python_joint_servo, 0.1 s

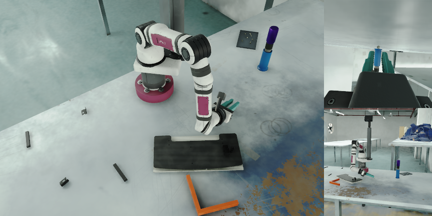R joints -44 64 108 44 83 -16, 51 346 26, -82 42 -38, -45 -89 0, 16. Camera 812 264 857, -63 -18 -76, -21 98 -6
arm.servo_j([-0.775, 1.126, 1.885, 0.773, 1.450, -0.287])
arm.gripper.move(0.016)

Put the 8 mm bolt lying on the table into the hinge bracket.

arm.servo_j([-0.781, 1.138, 1.881, 0.783, 1.446, -0.293])
